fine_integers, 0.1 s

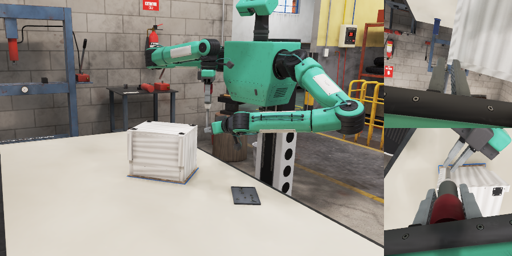R 438 78 331, 0 1 -100, 72 70 1, 36. L 440 91 196, 0 -94 -34, 100 0 0, 10. Base. Camera 1371 1210 559, -58 -78 -24, -80 60 2
43808,7831,33085,-12236,-28921,-134,3604,43968,9118,19581,14604,14564,-10302,1030,0,0,0

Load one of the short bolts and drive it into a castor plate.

44009,7996,33898,-12360,-28863,-114,2673,43984,10012,19494,14754,14399,-10184,1030,-1,-2,1
